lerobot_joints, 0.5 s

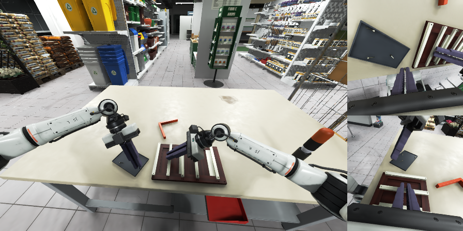R joints 54 30 -68 91 -88 55 -46, 467 46 38, 0 75 -66, 100 1 0, 9. L joints 68 48 -75 89 -71 90 54, 405 175 56, -38 -41 -83, 32 -90 30, 6. Torso joints 298. Base. Head 4 38. Camera 156 6 520, 79 5 -61, 7 -100 0
{"right_j1.pos": 54.3, "right_j2.pos": 30.1, "right_j3.pos": -67.9, "right_j4.pos": 91.3, "right_j5.pos": -87.8, "right_j6.pos": 54.8, "right_j7.pos": -45.9, "right_grip.pos": 7, "left_j1.pos": 68.3, "left_j2.pos": 47.7, "left_j3.pos": -75.1, "left_j4.pos": 89.2, "left_j5.pos": -70.9, "left_j6.pos": 90.2, "left_j7.pos": 54.5, "left_grip.pos": 5, "t1.pos": 297.8, "forward.pos": 0.0, "left.pos": 0.0, "turn_left.pos": 0.0, "pan.pos": 4.0, "tilt.pos": 37.9}

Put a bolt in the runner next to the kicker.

{"right_j1.pos": 54.3, "right_j2.pos": 30.0, "right_j3.pos": -68.1, "right_j4.pos": 91.0, "right_j5.pos": -88.0, "right_j6.pos": 54.9, "right_j7.pos": -45.8, "right_grip.pos": 7, "left_j1.pos": 67.1, "left_j2.pos": 48.6, "left_j3.pos": -73.2, "left_j4.pos": 98.1, "left_j5.pos": -76.0, "left_j6.pos": 84.8, "left_j7.pos": 41.3, "left_grip.pos": 0, "t1.pos": 297.7, "forward.pos": 0.0, "left.pos": -0.1, "turn_left.pos": 0.0, "pan.pos": 4.0, "tilt.pos": 37.9}
